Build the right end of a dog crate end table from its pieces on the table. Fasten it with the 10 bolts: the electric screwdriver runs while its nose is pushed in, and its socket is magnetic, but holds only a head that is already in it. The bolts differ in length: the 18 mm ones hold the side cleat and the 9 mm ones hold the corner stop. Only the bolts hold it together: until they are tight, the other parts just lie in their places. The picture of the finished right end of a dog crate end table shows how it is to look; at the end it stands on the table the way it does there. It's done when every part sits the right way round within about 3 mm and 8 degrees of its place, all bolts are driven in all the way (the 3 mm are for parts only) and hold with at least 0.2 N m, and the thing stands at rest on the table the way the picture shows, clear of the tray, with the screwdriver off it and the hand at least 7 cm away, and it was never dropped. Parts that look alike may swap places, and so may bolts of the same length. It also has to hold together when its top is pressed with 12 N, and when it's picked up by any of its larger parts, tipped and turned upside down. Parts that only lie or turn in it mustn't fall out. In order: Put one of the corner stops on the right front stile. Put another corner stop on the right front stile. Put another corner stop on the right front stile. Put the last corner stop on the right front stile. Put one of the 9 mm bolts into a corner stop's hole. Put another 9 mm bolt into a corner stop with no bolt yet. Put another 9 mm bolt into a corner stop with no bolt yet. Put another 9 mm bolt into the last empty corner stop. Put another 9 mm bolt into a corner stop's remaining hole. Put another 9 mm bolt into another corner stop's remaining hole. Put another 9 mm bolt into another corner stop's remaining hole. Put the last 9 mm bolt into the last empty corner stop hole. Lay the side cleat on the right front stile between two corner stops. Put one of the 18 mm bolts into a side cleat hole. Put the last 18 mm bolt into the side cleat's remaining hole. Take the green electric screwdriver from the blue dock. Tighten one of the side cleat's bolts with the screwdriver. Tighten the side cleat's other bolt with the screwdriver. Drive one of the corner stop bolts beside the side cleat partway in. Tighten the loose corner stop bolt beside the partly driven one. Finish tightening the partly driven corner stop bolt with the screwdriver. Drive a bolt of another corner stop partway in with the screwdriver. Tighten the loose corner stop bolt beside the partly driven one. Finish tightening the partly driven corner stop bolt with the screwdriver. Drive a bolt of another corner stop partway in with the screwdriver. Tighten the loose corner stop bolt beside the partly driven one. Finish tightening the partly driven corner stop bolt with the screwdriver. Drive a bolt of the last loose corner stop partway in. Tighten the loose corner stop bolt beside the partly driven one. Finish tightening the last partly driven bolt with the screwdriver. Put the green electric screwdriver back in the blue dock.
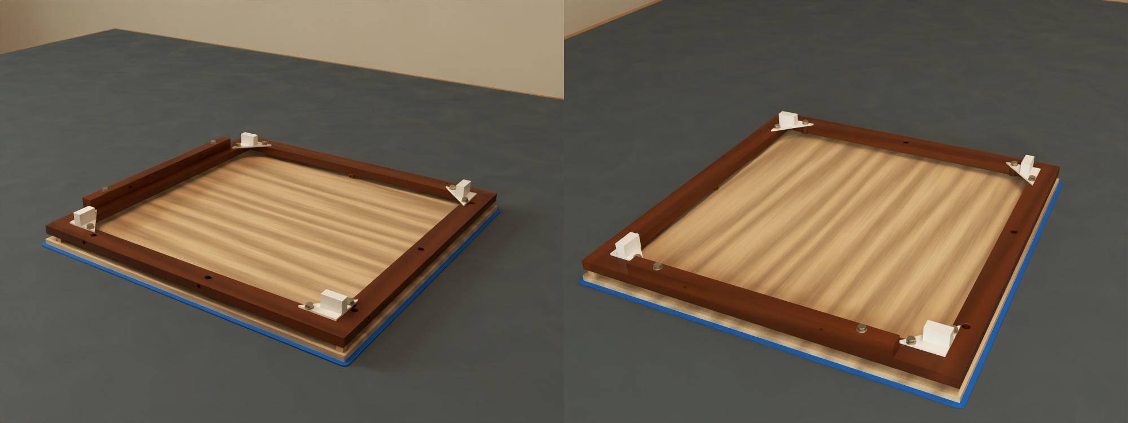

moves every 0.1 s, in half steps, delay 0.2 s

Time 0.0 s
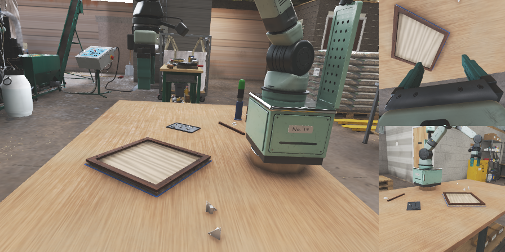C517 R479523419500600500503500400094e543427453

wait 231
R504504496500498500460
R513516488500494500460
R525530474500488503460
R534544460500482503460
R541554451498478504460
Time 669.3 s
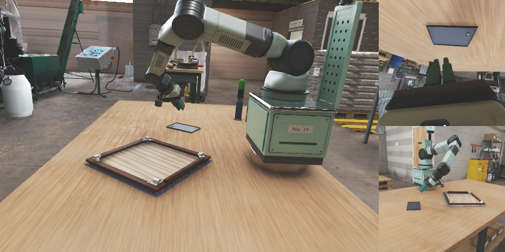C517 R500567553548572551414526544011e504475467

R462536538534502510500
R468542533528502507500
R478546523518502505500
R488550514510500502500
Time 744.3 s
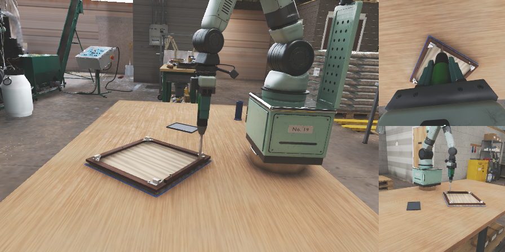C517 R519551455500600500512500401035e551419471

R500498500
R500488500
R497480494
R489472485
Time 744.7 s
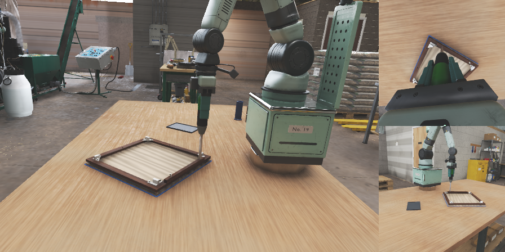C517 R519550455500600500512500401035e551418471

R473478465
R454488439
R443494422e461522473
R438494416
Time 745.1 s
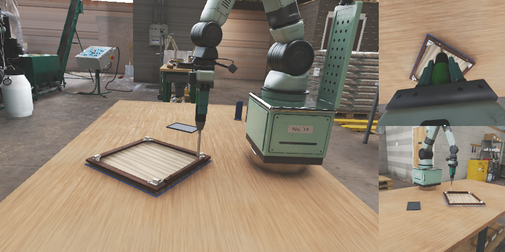C517 R517546452500600500512500401035e554417470

R439496417
R438498413
R446498425
R459498445
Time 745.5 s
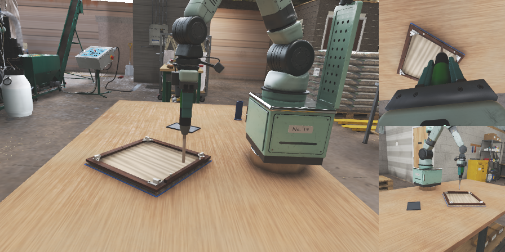C517 R505545436501600501512500401035e545423463

R474498467
hold
hold
hold
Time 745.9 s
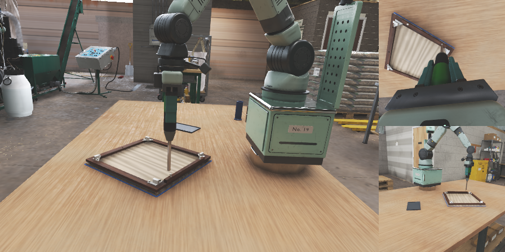C517 R495545421501600500512500401035e539429457

R500496500
hold
hold
hold
hold
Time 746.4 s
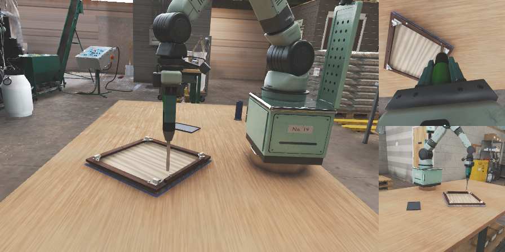C517 R494545420500600500512500401035e539429457

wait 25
R503502500
R513510502
R517514503
R511506503
hold
R500498500
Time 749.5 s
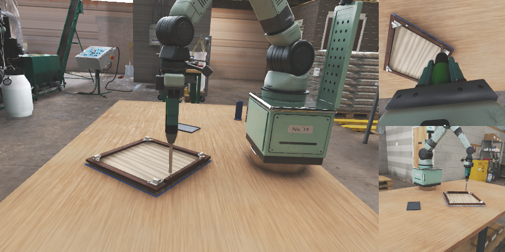C517 R496547421500600500512500401035e539429456

hold
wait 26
R500502500
R500504500
R500504500
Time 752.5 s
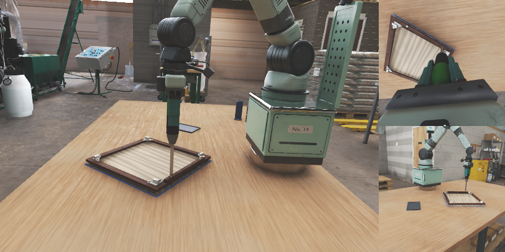C517 R497548421500600500512500401035e539429456

R500506500
R500508500
R500508500
hold
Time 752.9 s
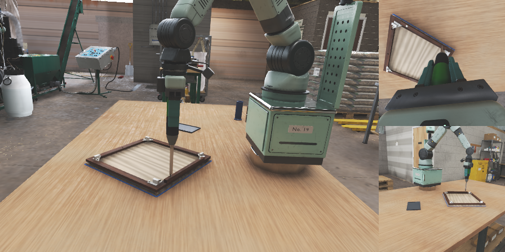C517 R497548421500600500512500401035e539429456

R501506501
hold
hold
hold
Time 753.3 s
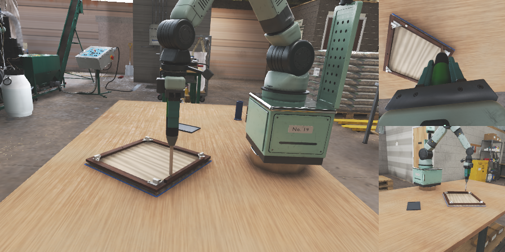C517 R496549421500600500512500401035e539429456

hold
R500506500
hold
hold
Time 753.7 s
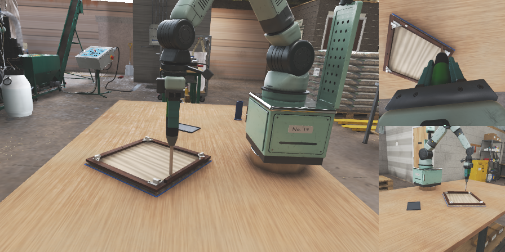C517 R496549421500600500512500401035e538429456

hold
R501506501
hold
hold
